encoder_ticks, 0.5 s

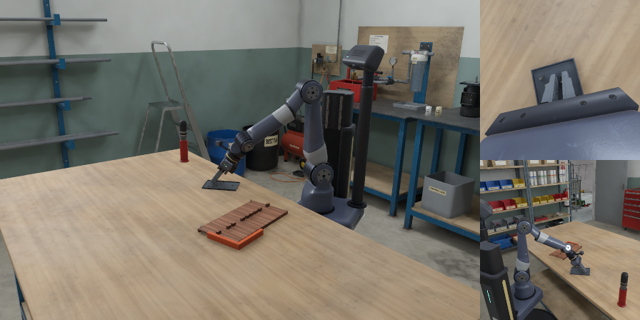R joints 49 15 106 -30 27 46, 324 -381 22, 19 -57 -80, -95 -31 -1, 11. Torso joints 247. Base. Camera 1806 550 660, -84 -46 -30, -48 88 0
2605,2220,3258,1701,2354,2576,11,247,0,0,2048

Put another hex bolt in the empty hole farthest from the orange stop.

2605,2220,3262,1697,2351,2582,4,247,0,0,2048
